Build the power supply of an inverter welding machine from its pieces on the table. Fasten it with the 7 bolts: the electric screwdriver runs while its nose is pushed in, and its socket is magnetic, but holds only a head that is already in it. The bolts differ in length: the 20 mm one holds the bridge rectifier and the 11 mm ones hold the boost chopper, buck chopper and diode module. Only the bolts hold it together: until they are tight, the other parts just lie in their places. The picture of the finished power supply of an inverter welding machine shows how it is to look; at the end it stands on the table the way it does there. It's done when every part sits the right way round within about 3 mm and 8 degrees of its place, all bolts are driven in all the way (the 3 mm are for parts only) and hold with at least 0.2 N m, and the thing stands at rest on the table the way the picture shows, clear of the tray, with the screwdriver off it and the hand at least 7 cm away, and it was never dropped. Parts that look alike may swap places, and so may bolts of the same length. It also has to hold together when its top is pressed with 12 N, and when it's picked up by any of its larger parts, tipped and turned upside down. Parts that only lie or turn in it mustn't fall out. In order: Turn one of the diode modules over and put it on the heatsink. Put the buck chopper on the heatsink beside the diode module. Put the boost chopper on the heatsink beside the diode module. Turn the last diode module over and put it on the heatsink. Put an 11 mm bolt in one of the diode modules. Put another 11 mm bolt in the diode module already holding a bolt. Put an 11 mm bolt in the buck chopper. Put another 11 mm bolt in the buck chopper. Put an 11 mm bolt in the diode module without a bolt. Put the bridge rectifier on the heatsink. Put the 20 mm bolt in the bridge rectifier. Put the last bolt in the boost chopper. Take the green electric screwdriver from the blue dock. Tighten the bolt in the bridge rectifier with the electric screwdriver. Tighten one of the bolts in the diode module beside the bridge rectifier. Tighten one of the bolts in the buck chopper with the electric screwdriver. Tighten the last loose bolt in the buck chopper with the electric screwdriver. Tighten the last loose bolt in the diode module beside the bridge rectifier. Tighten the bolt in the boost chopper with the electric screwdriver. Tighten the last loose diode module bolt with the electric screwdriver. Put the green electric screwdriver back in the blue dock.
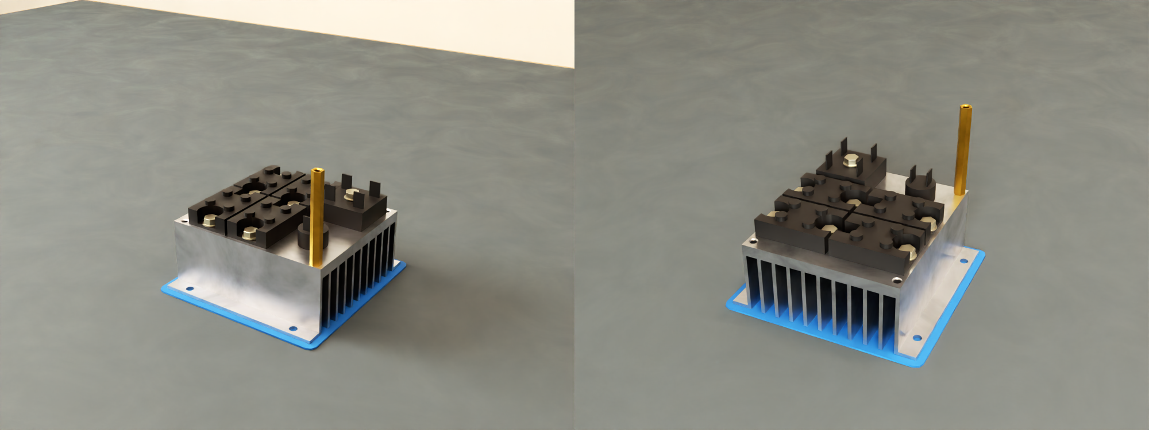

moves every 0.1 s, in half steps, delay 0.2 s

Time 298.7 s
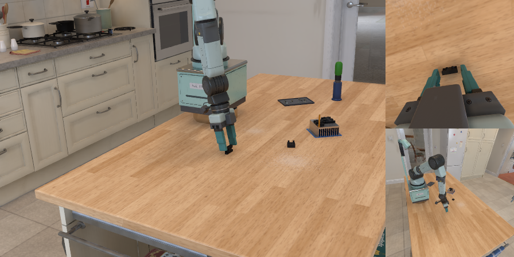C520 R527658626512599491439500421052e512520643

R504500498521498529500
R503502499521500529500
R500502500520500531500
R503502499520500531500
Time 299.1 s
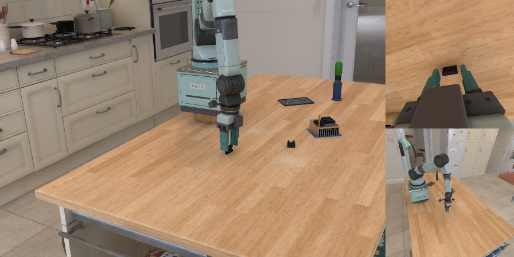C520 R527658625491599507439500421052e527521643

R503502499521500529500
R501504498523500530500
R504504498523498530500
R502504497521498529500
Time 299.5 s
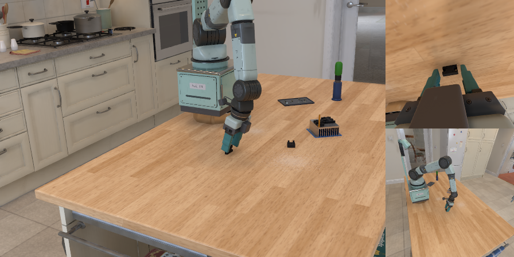C520 R528658625473594521439500421052e536526643

R501504498521500529500
R501506498520500528500
R503506499518500527500
R500504500514500519500
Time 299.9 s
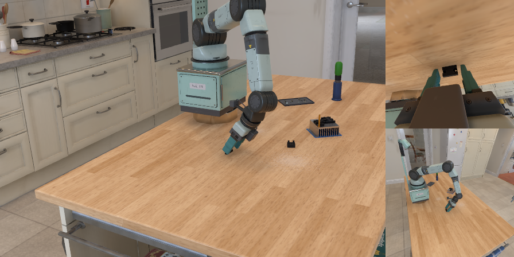C520 R528659625452579537439500420052e548541640

R500504500511500512500
hold
R500502500501498503500
hold
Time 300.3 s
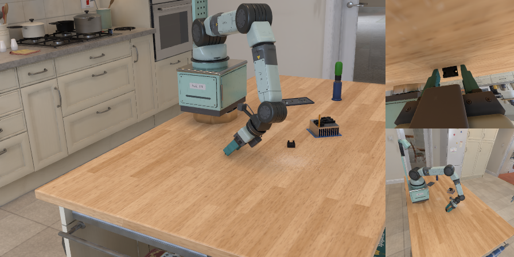C520 R528660625444571543439500421052e551548639

R500500500500500500500
R500500500
hold
hold
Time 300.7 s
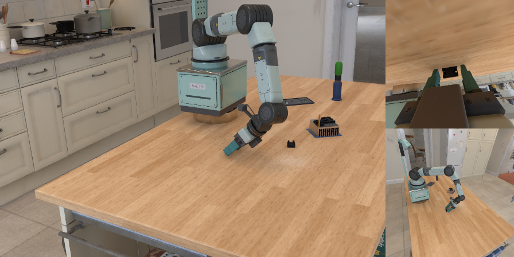C520 R528660625444571543440500420052e551548639

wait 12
R500500500500500500460
R500500500500500500460
R500500500500500500460
R500500500500500500460
R500500500500500500490
R500500500500500500490
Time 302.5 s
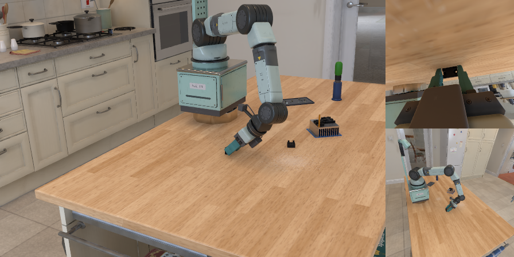C520 R528660625444571543440500420037e551548639

R500500500500500500490
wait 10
R500496500498500499500
R500492500496500495500
R504488501490500486500
R509488501483500476500
R512488503479500471500
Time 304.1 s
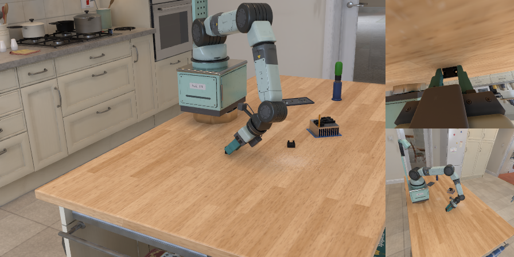C520 R528659625445573541440500420037e550544640

R514490505479500471500
R518490505479500471500
R520492506478500468500
R519494508478500468500
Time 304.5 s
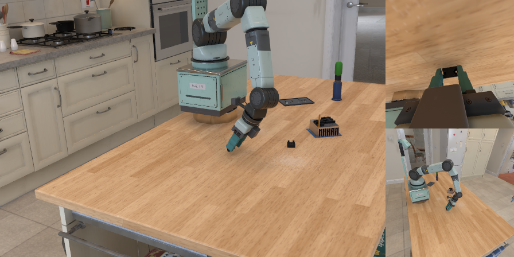C520 R531657626462588528440500420037e544530643

R520494506478500468500
R522496507479500471500
R519496508479500471500
R520498509478500468500
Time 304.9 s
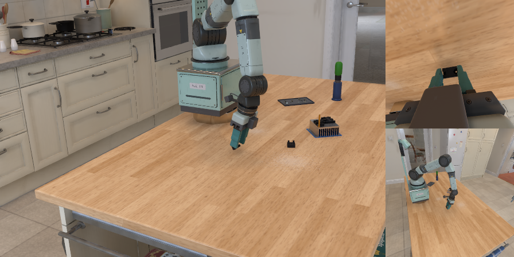C520 R535656627480597515440500420037e538522645

R519498508478500468500
R520500509478500468500
R519500508477500470500
R519500508477500470500
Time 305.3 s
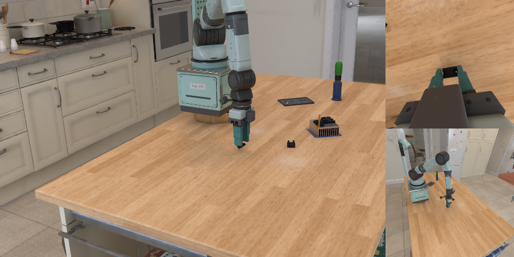C520 R539655629502600498440500420037e530517647

R519502508479500471500
R519504508480500469500
R519506508478500468500
R517506507478500468500
